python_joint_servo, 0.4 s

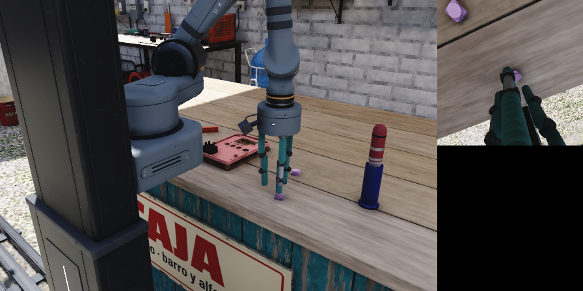R joints -20 78 30 145 -2 6 -79, 328 -142 802, 0 0 -100, 33 -94 0, 42. Torso joints 716. Base. Camera -362 -597 1242, 67 63 -38, 68 -73 -2
arm.servo_j([-0.347, 1.368, 0.517, 2.530, -0.028, 0.111, -1.387])
arm.gripper.move(0.042)
torso.move(0.716)
base.move(0.000, 0.000, 0.000)

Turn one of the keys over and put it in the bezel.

arm.servo_j([-0.350, 1.377, 0.525, 2.534, -0.024, 0.096, -1.388])
torso.move(0.712)
